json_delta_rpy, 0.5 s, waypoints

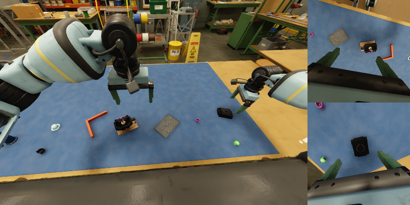R 523 -518 876, 1 4 -100, 95 -30 0, 110. L 429 48 1062, 0 0 -100, 0 100 0, 110. Base. Head -4 50. Camera 171 -5 1349, 64 -5 -77, -7 -100 0

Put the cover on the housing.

{"right": {"position": {"x": 6.8, "y": 0.1, "z": -2.1}, "rotation": {"roll": -1.8, "pitch": 0.5, "yaw": -0.9}}, "left": {"position": {"x": -0.2, "y": 0.1, "z": -1.0}, "rotation": {"roll": 0.0, "pitch": 0.1, "yaw": 0.0}}}
